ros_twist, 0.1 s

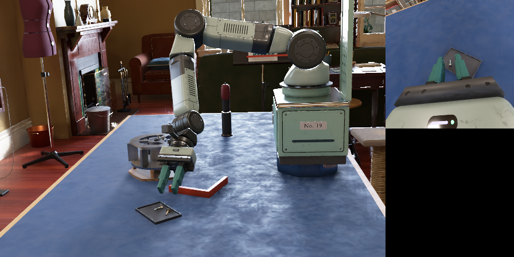R 394 341 66, 16 82 -55, 98 -20 0, 28. Camera 162 1527 528, 13 -96 -25, -99 -12 -5

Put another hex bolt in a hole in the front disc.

twist: {linear: {x: -0.010, y: 0.032, z: -0.048}, angular: {x: -0.09, y: 0.03, z: 0.10}}
gripper: {position: 0.028}
